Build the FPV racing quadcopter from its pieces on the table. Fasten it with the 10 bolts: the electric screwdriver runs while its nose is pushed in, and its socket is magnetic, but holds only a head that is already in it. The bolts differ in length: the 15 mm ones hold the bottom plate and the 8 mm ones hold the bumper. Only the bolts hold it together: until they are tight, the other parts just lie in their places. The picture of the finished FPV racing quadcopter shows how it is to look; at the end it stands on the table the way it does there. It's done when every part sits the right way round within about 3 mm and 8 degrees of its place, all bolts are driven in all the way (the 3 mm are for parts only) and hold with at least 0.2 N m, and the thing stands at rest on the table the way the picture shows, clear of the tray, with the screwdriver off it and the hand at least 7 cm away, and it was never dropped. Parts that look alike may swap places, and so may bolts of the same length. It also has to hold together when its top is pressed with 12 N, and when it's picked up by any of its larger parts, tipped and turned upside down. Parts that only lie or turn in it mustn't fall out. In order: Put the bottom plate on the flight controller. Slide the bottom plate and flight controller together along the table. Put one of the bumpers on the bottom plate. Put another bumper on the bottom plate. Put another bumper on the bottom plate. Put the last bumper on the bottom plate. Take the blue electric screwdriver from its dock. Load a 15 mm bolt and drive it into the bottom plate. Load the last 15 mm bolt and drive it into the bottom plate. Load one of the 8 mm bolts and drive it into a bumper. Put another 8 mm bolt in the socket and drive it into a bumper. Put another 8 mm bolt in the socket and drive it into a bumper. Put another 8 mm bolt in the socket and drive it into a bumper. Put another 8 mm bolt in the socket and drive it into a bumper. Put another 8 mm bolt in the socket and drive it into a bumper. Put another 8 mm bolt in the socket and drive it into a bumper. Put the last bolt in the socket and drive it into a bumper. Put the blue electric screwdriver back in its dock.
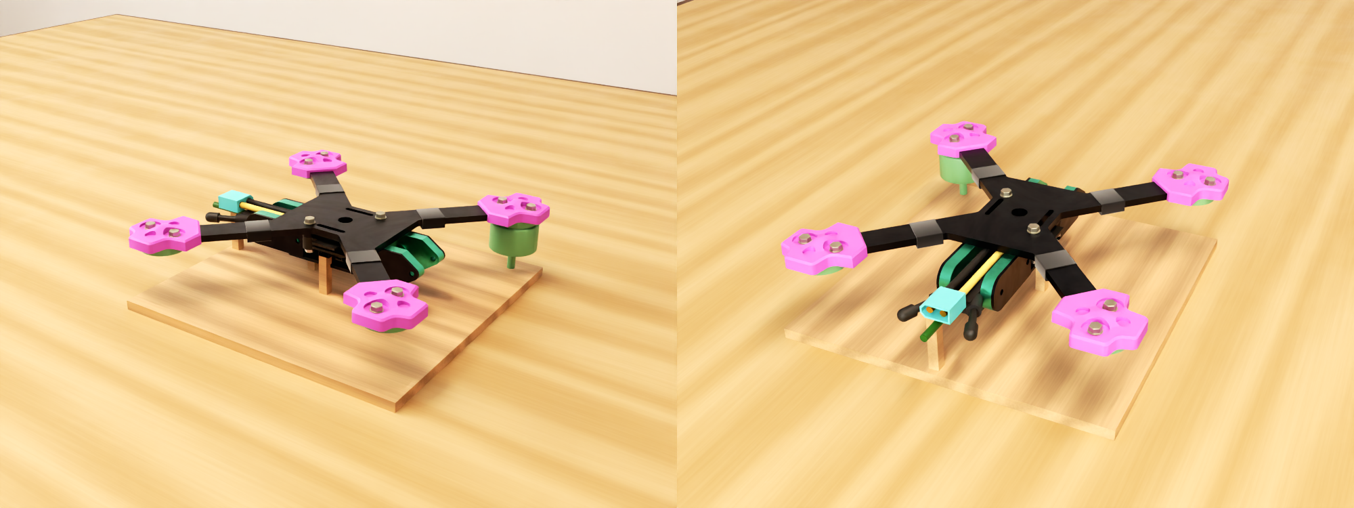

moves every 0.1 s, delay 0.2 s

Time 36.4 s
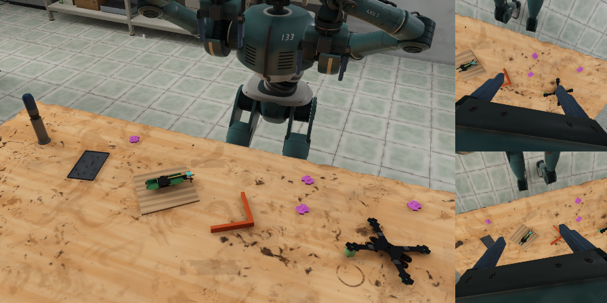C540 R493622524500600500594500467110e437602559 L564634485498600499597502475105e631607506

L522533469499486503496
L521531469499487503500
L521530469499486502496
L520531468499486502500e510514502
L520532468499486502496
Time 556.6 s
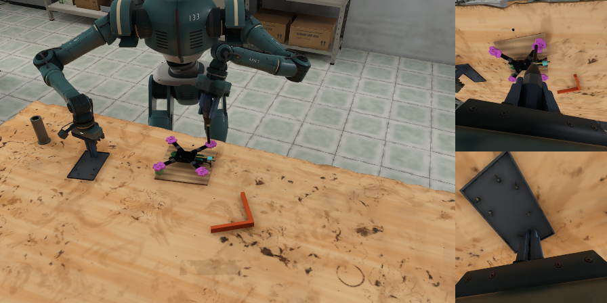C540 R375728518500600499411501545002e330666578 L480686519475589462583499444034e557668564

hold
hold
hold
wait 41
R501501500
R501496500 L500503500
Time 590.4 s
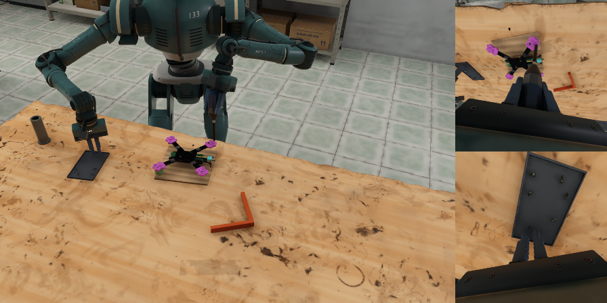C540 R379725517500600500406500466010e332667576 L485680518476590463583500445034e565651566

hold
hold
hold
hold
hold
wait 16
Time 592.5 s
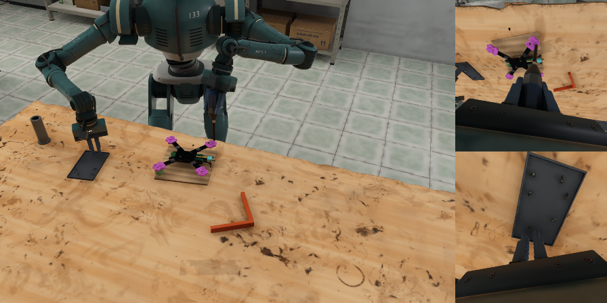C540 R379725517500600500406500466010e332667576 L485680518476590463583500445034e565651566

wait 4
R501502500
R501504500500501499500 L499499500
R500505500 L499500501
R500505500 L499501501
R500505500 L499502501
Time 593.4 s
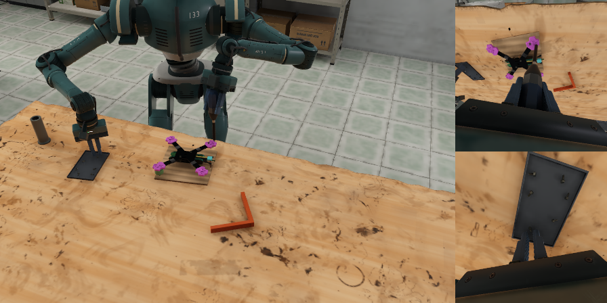C540 R379726517501600500406501467010e332667576 L484680518475590463583500445034e565651566

R500504500 L499502500
R500502500500500500490 L499502500
R500501500 L500502500
L500502500
L501502501
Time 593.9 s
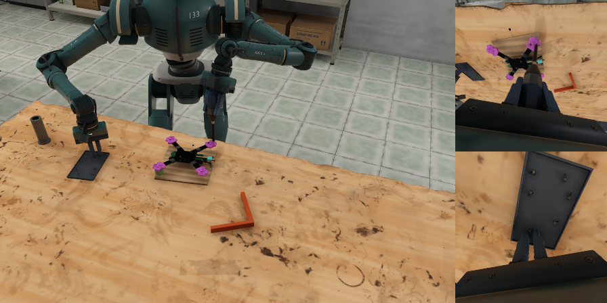C540 R379728517501600500406501467006e332668577 L484682518475590463583500445034e565651566

L501502501
hold
L500500500
hold
hold
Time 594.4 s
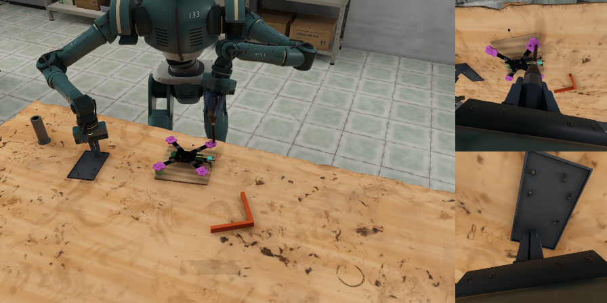C540 R379728517501600500406501467002e332668577 L484683518475589463583500445034e565652566

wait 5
L500500500
L500502500
L500504500
L500504500
L500505501
hold
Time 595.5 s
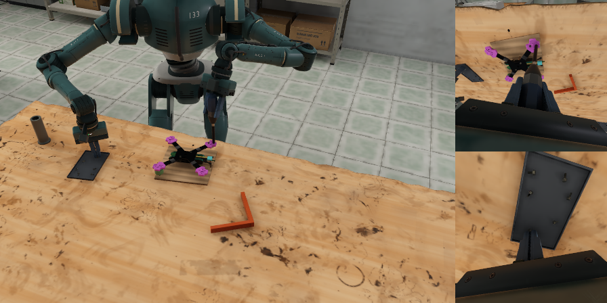C540 R379728517501600500406501467002e332668577 L484684518475589463583500445034e565653566

hold
L500504500
hold
L501504500
hold
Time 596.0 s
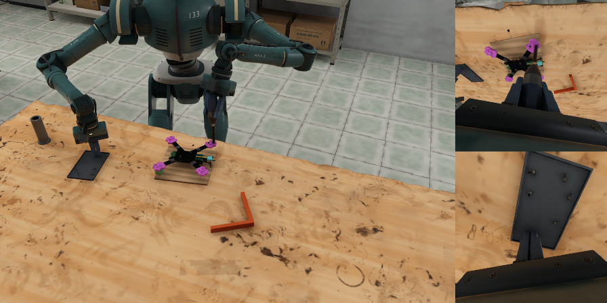C540 R379728517501600500406501467002e332668577 L484685518476589462583500445034e565653567

hold
L500504501
hold
L501505501
hold
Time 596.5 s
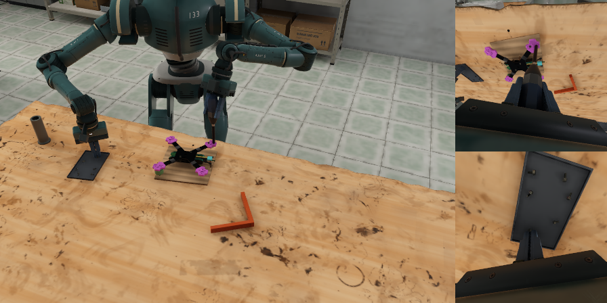C540 R379728517501600500406501467002e332668577 L484685518475589462583500445034e565653567

hold
hold
hold
hold
hold
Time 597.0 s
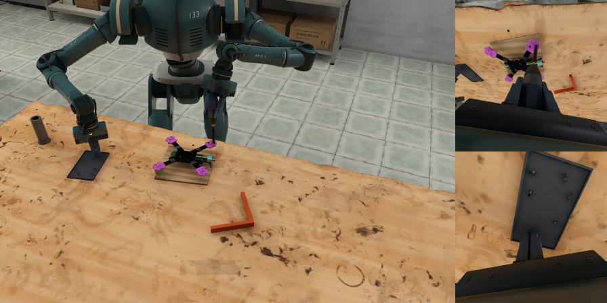C540 R379728517501600500406501467002e332668577 L484685518475589462583500445034e566653567

L500505501
hold
hold
hold
hold
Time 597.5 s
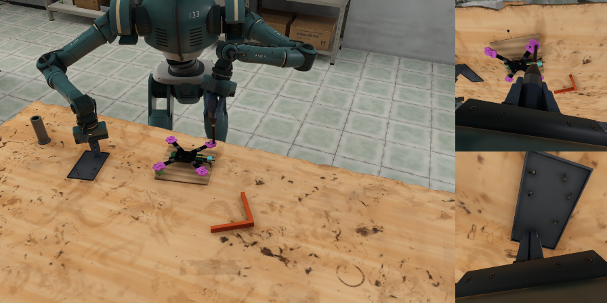C540 R379728517501600500406501467002e332668577 L484685518475589462583500445034e565653567

L501505501
hold
hold
hold
L500505500
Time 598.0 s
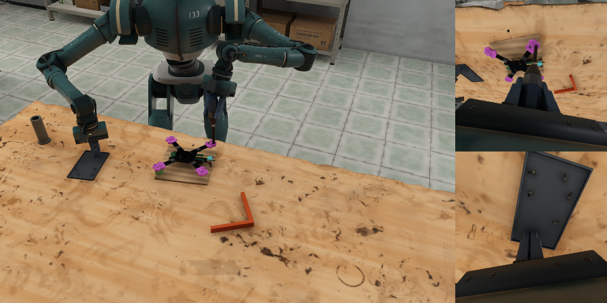C540 R379728517501600500406501467002e332668577 L484685518475589462583500445034e566653567

hold
hold
hold
hold
hold
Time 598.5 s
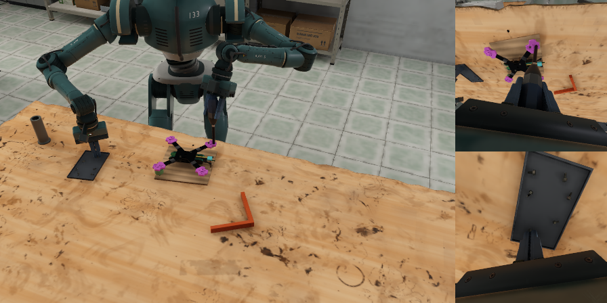C540 R379728517501600500406501467002e332668577 L484686518476589462584500446034e565653567

hold
hold
hold
Le486544503
hold
hold
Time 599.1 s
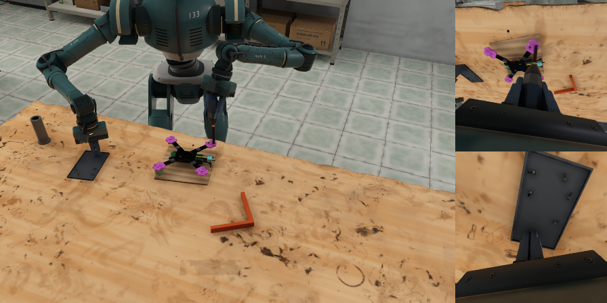C540 R379728517501600500406501467002e332668577 L484685518476589462583499444034e563660567

hold
hold
hold
hold
hold
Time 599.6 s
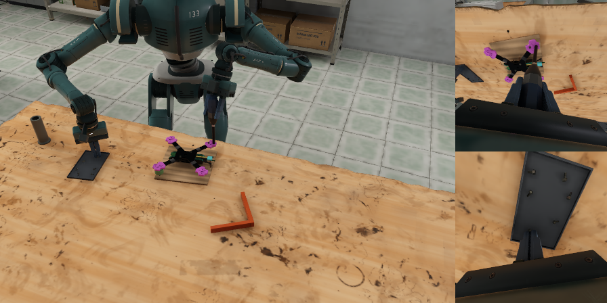C540 R379728517501600500406501467002e332668577 L484686518475589462583500445034e562664568

hold
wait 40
R500496499
R501490499 L500502500
R504484498494498496500 L497501502499500497500
R507482497488495491500 L493501504497500493500
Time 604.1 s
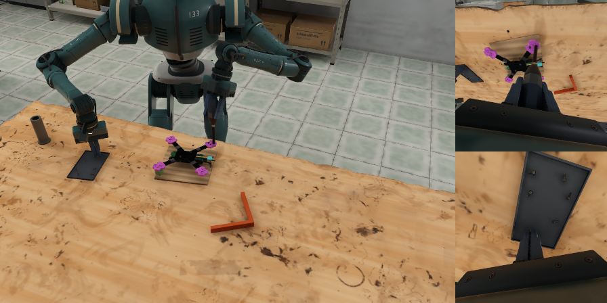C540 R379726517501600500406501467002e332667576 L484685518475589462583500445034e562664567

R508483497485492488500 L486502509492500487500
R510484496483491486500 L480504513488500482500
R511484495481491485500 L479505514488500481500e464489468
R512484495480491484500 L481504512490500483500e467479471
R512483495480490484500 L489498507494500491500e480476481
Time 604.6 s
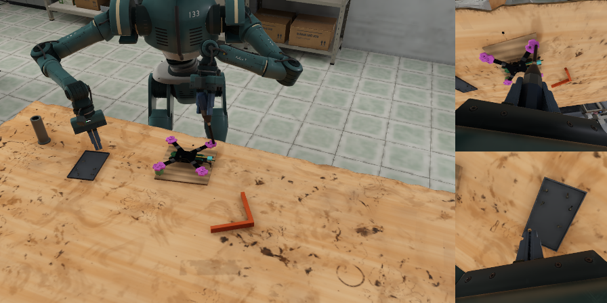C540 R384716515525593473412510453002e324660589 L476686523499585447579469448034e548661555

R512482496479490484500 L496488502499501499500e497474492
R513482496479490484500 L500473495504501506500e512465499
R512481496480491484500 L501460490507500511500e519461505
R510483497482492485500 L501460490508500513500
R508485497485493488500 L500465490507500512500
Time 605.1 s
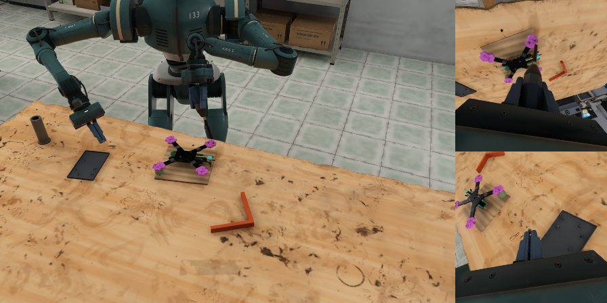C540 R391706513557565450427513433002e318651600 L473676523498586448579470447034e548645551

R509487497486493490500e500512507 L500467490507500511500
R511486497485493489500 L498464489507500511500e504488502
R512485498484493488500 L493464490506500510500
R512484496484493488500e511541512 L481471490504500508500
R513485495485493489500 L468483490503500505500
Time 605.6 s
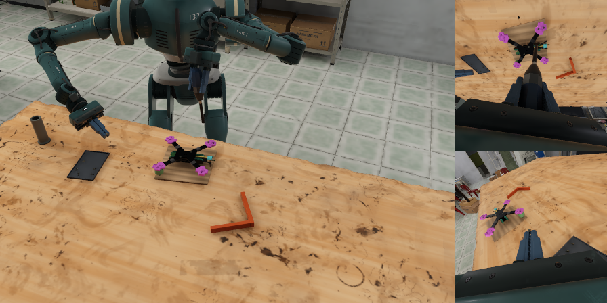C540 R395700512573539444437508423002e318654604 L473659518481589460583493445034e551640553

R515491493489495492500 L458493490
R519496490494497495500 L453497489
R517498489 L452498489
R513499492499500500500 L451500490
R507500496 L450499490
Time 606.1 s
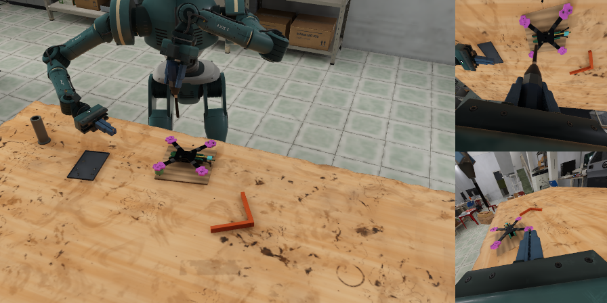C540 R404694507583515446445501416002e326675604 L450652511475590464583501445034e531633544

R502500499 L451499490
L451499491
L452499492
L452499493
L454500493
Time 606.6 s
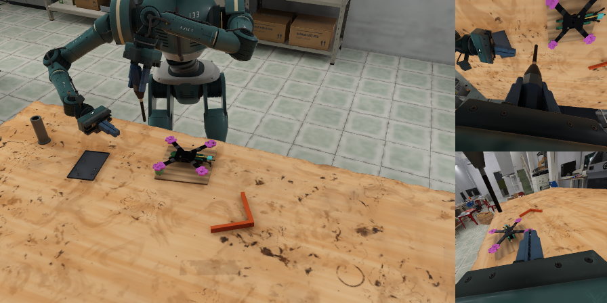C540 R406694506582516446445500417002e326676602 L422653506475590464583501445034e504630541

L462504493
L472507494
L485505496
L495502499
L500501500
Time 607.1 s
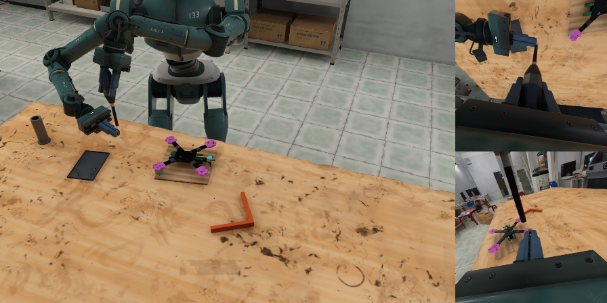C540 R406694506582515446445500417002e326676602 L404655503475590463583500445034e486629544

hold
hold
L500499500
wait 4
L500499500499500500500
hold
hold
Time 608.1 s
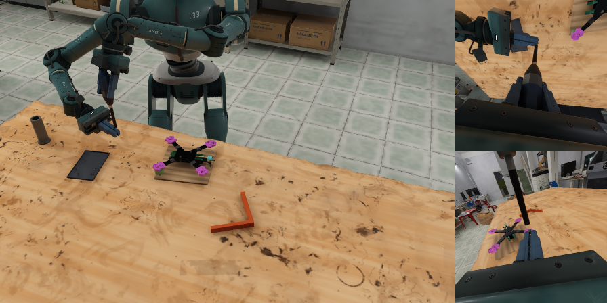C540 R406694506583515446445500417002e326676602 L404656503475589463583500445034e486629544

hold
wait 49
L501501501
L501503501
L501505500
R500499500 L501505500
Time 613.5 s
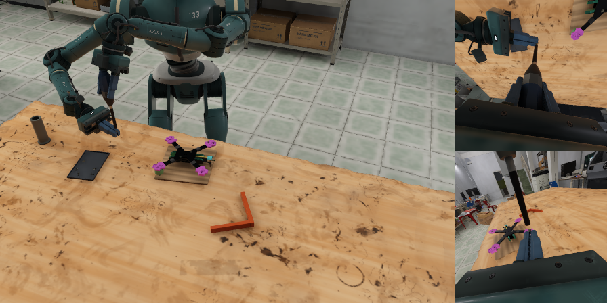C540 R406694506583515446445500417002e326676602 L404657503475589462583500445034e486630544

L500504500
L500502501
L500502501e501498500
L500502500
L500503500
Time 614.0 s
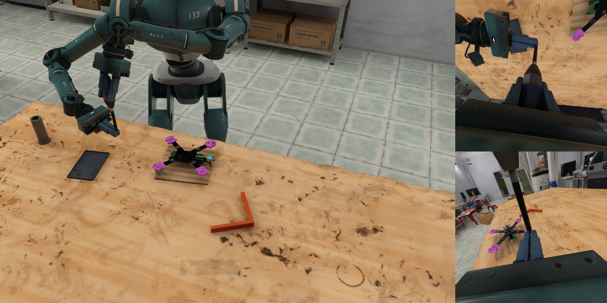C540 R406694506583516446445500416002e326675602 L404659503475589462583500445034e487631544

L500505501
L500508501
L500508500
L500502500
L500496500
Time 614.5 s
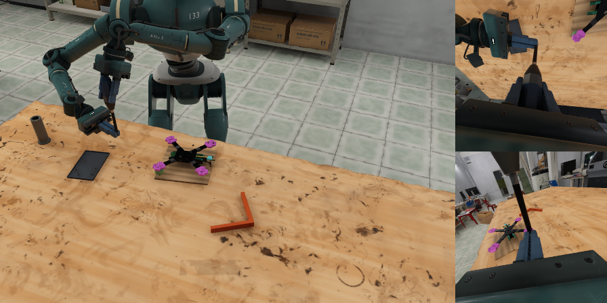C540 R406695506582517446445500417002e326675602 L404661503475589462583500445034e488631543

L500496500
hold
L500499500
R500500501500500499500
hold
hold
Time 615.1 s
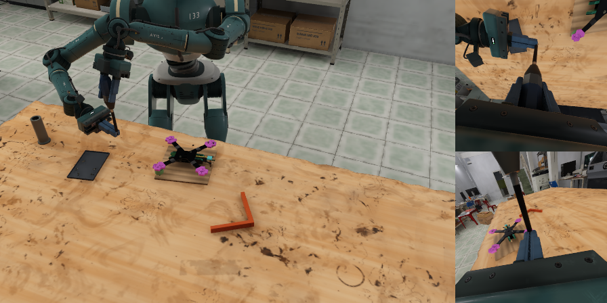C540 R406694506582515446445500417001e326676602 L404660502475589462583500445034e487631544

hold
hold
R500500500
hold
hold
L500499500
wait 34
R500500500500500500515
R500500500500500500509
hold
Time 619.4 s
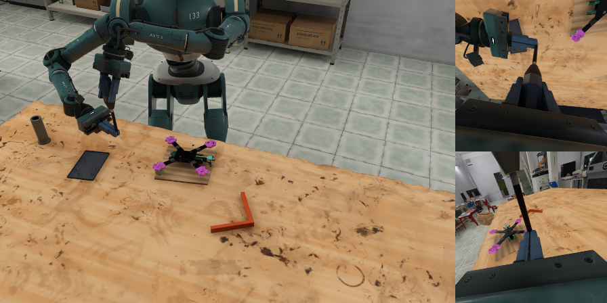C540 R406694506583515446445501417001e326676602 L404660502475589463583500445034e487631544

hold
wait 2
R500500501 L500497500
R497500502 L502491500
R492500504 L508487499
R485500509500499501500 L525495493
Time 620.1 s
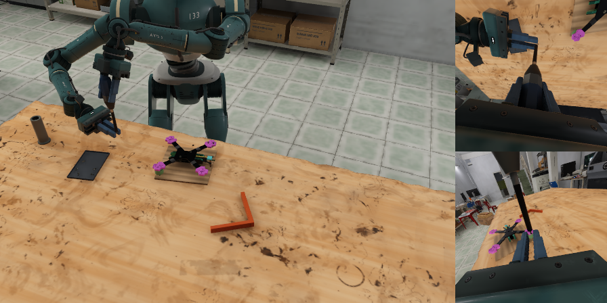C540 R406694506583515446445501417010e326676602 L404659502475589462583500445034e487631544

R479498512500499504500 L540506487
R478493509502499511500 L547512486e545511492
R479488504503497517500 L548512488
R479487499503496522500 L548512489
R476490497504495526500 L547511488
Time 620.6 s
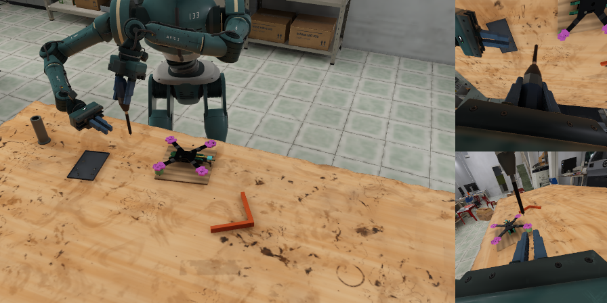C540 R397693511582522447446497416010e322667607 L419659498475589462583500445034e501633541

R471495497505494526500 L546511487
R467502496505493526500 L547512487
R470512496506492526500 L547512487e538508508
R475519497507491525500 L547511488
R481525498508489525500 L547510488501501499500
